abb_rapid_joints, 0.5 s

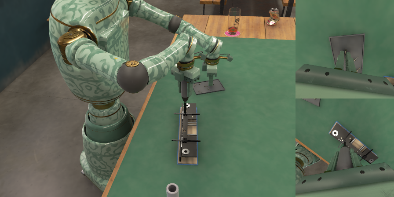R joints 102 35 -97 109 121 -101 45, 462 -131 165, 0 -1 -100, 86 -50 0, 33. L joints 64 25 -65 79 93 -111 -91, 543 153 18, 0 0 -100, 11 -99 0, 7. Torso joints 281. Base. Camera 616 -1026 856, -26 74 -62, 96 27 -9
T_ROB_R: MoveAbsJ [101.6,34.9,-97.0,108.7,120.8,-101.4,45.4], vmax, fine, tool0;
T_ROB_R: g_MoveTo 32.6;
T_ROB_L: MoveAbsJ [64.2,24.5,-65.2,78.9,92.9,-110.9,-90.6], vmax, fine, tool0;
T_ROB_L: g_MoveTo 7.5;
Set_torso [280.8];
Set_base [0.0,0.0,0.0];

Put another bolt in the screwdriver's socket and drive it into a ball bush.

T_ROB_R: MoveAbsJ [101.1,34.8,-97.2,108.5,120.2,-101.2,45.3], vmax, fine, tool0;
T_ROB_R: g_MoveTo 0.9;
T_ROB_L: MoveAbsJ [63.7,24.1,-65.1,77.8,91.9,-110.0,-91.6], vmax, fine, tool0;
T_ROB_L: g_MoveTo 8.7;
